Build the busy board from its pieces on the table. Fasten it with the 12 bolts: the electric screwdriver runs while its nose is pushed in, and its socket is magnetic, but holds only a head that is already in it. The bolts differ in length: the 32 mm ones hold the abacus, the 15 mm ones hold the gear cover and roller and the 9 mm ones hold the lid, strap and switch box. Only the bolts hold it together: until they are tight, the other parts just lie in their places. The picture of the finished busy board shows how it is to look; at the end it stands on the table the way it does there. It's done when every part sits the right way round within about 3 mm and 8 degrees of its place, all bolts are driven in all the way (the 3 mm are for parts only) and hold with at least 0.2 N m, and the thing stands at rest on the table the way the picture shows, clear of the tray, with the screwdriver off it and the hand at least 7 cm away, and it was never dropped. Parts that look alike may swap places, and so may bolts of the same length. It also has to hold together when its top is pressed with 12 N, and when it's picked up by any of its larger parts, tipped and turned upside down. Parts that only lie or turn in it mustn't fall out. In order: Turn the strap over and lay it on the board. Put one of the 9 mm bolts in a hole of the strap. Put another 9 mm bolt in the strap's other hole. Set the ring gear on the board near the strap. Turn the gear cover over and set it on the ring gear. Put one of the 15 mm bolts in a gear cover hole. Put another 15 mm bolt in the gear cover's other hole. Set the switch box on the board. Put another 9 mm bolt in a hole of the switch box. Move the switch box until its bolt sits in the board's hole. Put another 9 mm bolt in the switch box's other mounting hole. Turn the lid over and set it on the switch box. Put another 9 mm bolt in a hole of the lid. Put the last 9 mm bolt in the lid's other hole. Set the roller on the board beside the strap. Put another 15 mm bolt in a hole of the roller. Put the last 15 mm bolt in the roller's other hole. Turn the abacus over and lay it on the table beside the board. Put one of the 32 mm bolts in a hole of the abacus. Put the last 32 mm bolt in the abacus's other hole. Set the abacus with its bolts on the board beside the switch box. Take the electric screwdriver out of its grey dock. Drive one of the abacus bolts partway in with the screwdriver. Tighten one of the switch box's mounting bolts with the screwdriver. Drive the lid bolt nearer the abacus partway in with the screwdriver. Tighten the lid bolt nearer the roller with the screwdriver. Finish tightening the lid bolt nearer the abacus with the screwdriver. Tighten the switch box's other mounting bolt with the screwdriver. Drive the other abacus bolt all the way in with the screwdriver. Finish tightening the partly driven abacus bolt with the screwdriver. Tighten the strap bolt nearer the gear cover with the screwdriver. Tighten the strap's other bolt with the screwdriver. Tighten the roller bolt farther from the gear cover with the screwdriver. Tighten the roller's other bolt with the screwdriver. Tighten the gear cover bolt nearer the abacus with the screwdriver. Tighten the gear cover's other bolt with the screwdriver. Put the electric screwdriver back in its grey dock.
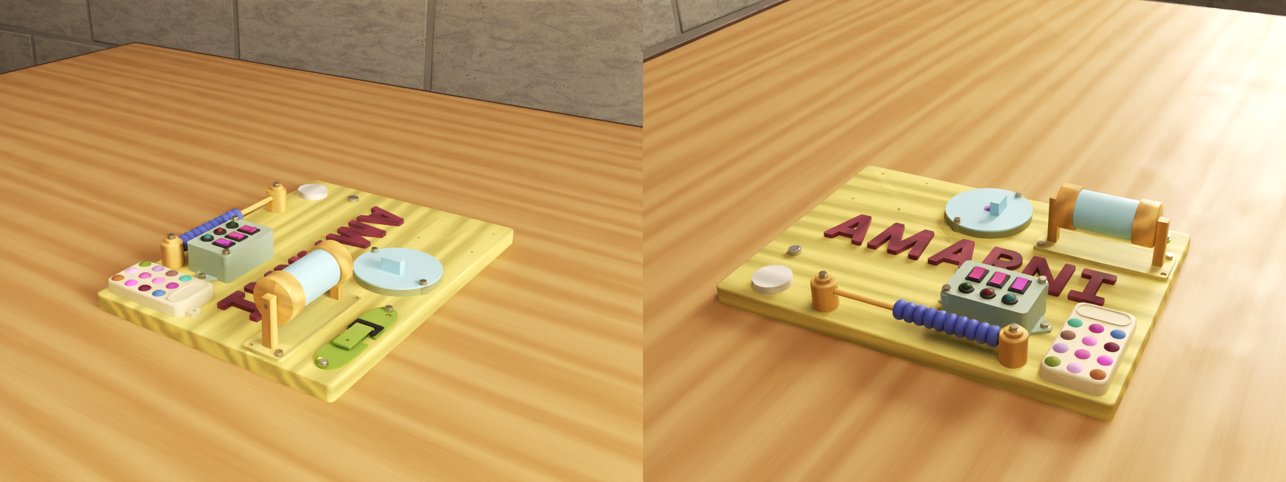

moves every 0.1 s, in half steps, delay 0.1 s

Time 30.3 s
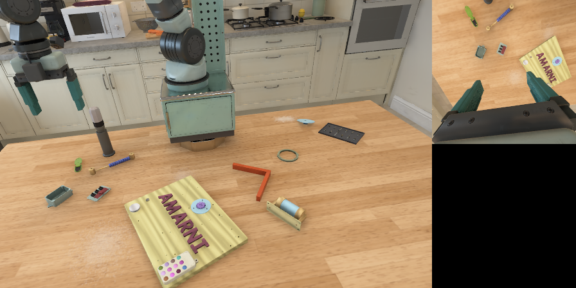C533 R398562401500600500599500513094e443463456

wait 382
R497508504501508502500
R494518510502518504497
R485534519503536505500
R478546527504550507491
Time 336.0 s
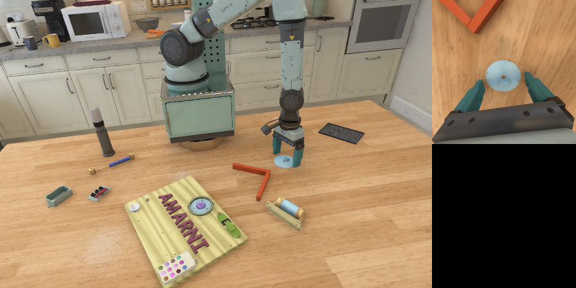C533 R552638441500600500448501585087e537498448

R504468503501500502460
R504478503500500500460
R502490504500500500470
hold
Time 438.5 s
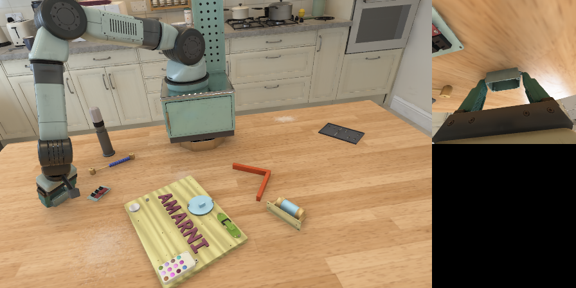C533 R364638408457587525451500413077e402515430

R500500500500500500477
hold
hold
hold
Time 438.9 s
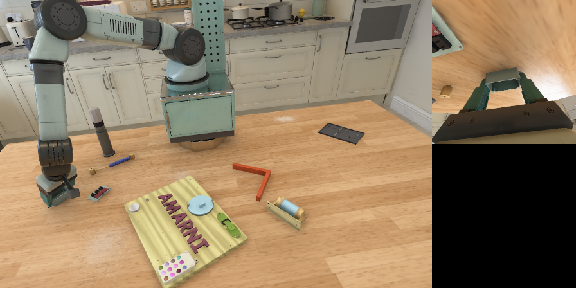C533 R364638408457587525451500413064e402515430

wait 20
R500496500
R500482500
R507468496500498500500
R528458488500492500500
R552456479500484500500
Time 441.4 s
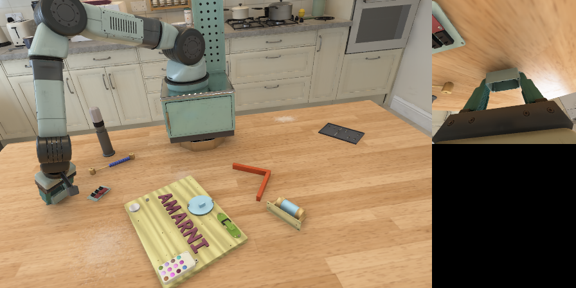C533 R365634407456587524452500412064e404510431

R576462472500476500500
R587474468500472500500
R593482463500468500500e543472480
R597490461501466497500
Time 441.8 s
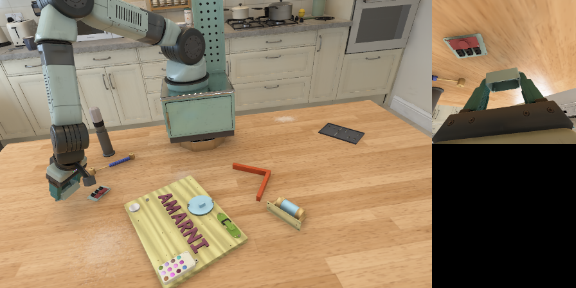C533 R380627401453587516468500405064e413502427

R600494462501466497500
R600498462500466500500
R599498460500464500500
R594498460500464500500
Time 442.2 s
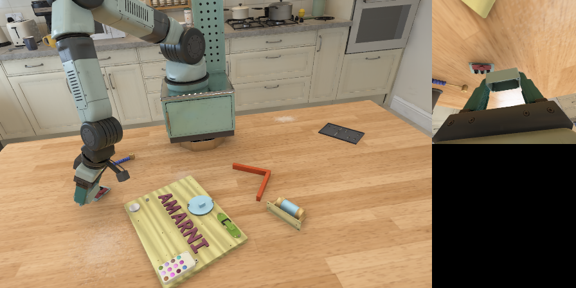C533 R401626393450587504492500400064e423499421

R596496459500462500500e542496476
R598496458500462500500
R598500458499462498500
R600502459499462498500
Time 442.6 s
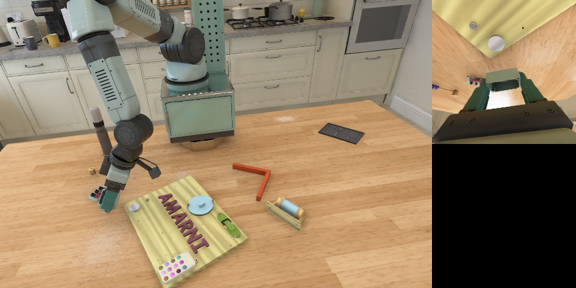C533 R421625385451587491519500402064e433499416

R600500462500464500500e546506476
R592498465498466501500
R584502470498468501500
R567508476500474500500
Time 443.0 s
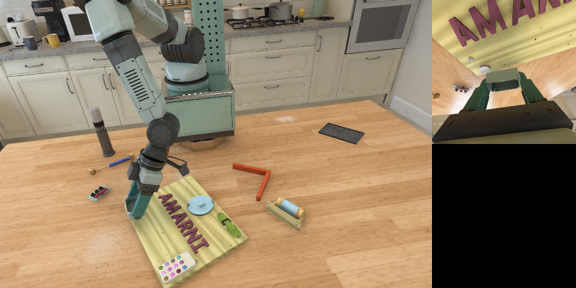C533 R440625377455587478543499410064e442500411

R548508484500482500500
R528506490500488500500
R513502495
hold
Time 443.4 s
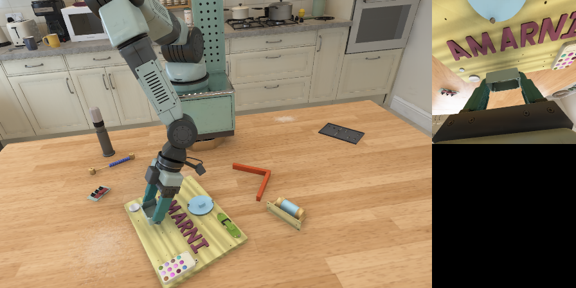C533 R449626374458587473554500416064e446501409

R500500500
hold
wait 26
R499512498
R499526498500502500500e492526489
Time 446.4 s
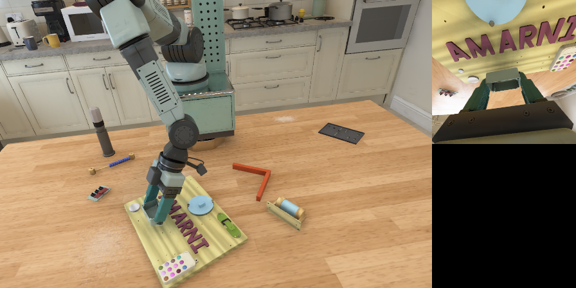C533 R450626374458587473554500416064e446502409

R500532500
R501530502
R502524499
R499518498
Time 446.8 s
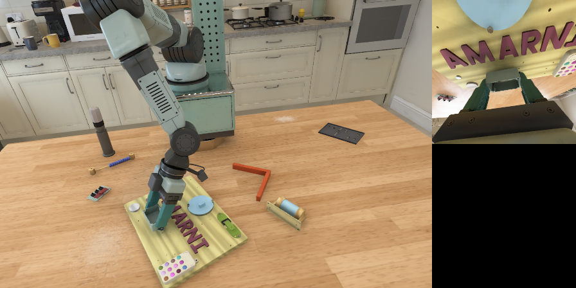C533 R449633374458587473553500415064e445508406

R500512500
R501508502
hold
hold
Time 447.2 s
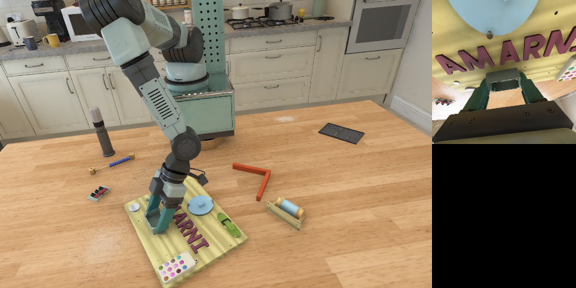C533 R449635374458587473553500415064e445509405

hold
hold
hold
hold
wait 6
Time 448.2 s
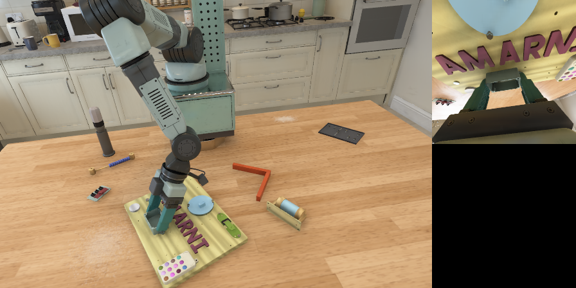C533 R449635374458587473553500415064e445509405

hold
hold
hold
hold
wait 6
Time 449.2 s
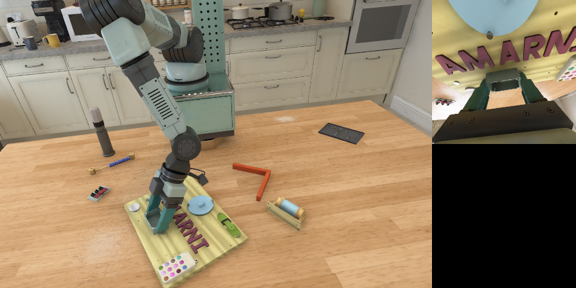C533 R449635374458587473553500415064e445509405

hold
hold
hold
hold
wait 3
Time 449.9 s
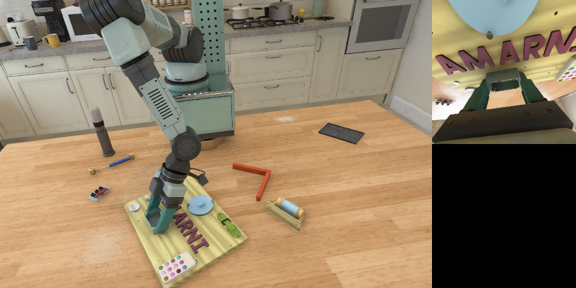C533 R449635374458587473553500415064e445509405

hold
hold
hold
hold
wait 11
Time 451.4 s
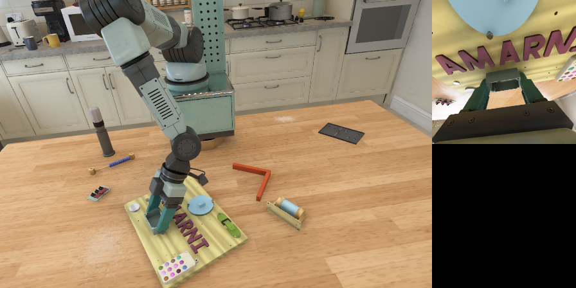C533 R449635374458587473553500415064e445509405

hold
hold
hold
hold
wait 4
